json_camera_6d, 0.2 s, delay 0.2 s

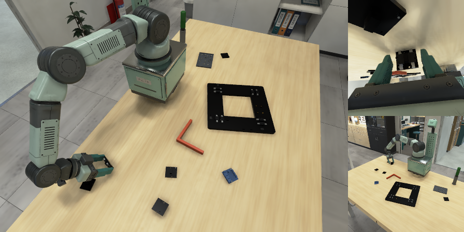R -279 194 757, 52 11 84, -64 -60 48, 62. Camera 743, -1 -61 -79
{"arm": {"position": [-0.279, 0.194, 0.757], "rotation": [-0.561, 0.791, 0.245, -0.640, -0.602, 0.477], "gripper": 0.062}}

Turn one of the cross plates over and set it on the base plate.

{"arm": {"position": [-0.279, 0.197, 0.761], "rotation": [-0.505, 0.796, 0.334, -0.640, -0.605, 0.473], "gripper": 0.062}}
